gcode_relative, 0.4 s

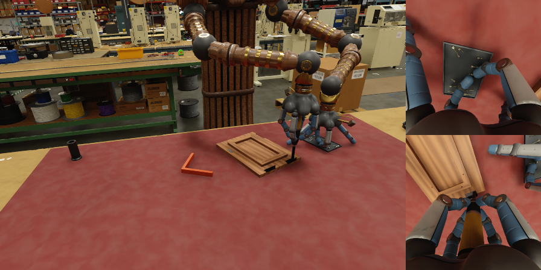R 782 39 129, -3 -2 -100, 71 70 -4, 25, tips 0 -23 178, 23 -2 178, 3 22 178, -21 2 178. L 681 232 3, 0 -1 -100, 97 -23 0, 7, tips 0 14 162, 146 0 157, 0 -13 162, -144 0 160. Base. Camera 1594 -454 589, -89 13 -44, 17 98 -5

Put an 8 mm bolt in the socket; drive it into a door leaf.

T1 G91 G1 X0.0 Y0.0 Z0.0 A0.0 B0.0 C0.0 S9.5
T2 G91 G1 X0.0 Y0.0 Z0.0 A0.0 B0.0 C0.0 S3.1
T2 M100 (thumb) 0.0 -4.9 0.8
T2 M100 (middle) 0.8 5.1 0.2
T2 M100 (ring) 1.3 0.0 1.2
